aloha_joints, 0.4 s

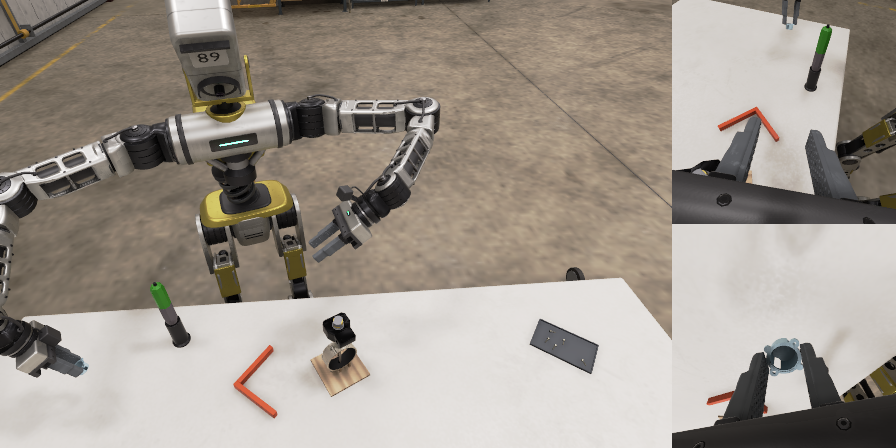R joints 85 75 -107 74 -61 71 60, 412 -454 139, 0 38 -93, -94 -31 -13, 31. L joints 102 61 -107 106 -34 51 -79, 427 120 324, -1 -83 -55, -99 9 -13, 44. Torso joints 455. Base. Camera 1045 -23 944, -72 22 -65, 31 95 -3
[1.779, 1.072, -1.868, 1.848, -0.596, 0.883, -1.382, 0.40, 1.487, 1.307, -1.872, 1.285, -1.063, 1.239, 1.054, 0.28, 0.455, 0.000, 0.000, 0.000]

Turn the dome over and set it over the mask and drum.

[1.427, 0.955, -1.664, 1.824, -0.147, 0.684, -1.655, 0.40, 1.482, 1.322, -1.783, 1.429, -0.852, 1.269, 1.050, 0.01, 0.456, 0.000, 0.000, 0.000]
